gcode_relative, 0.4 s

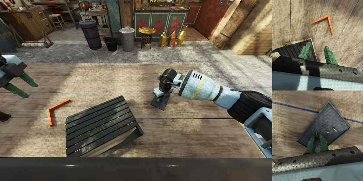R 547 -164 15, 0 0 -100, 42 -91 0, 15. L 434 438 256, 0 0 -100, 100 6 0, 46. Base. Head 0 50. Camera 194 0 537, 64 0 -77, 0 -100 0

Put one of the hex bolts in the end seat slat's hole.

T1 G91 G1 X0.9 Y0.0 Z0.0 A0.0 B0.0 C0.0 S0.0
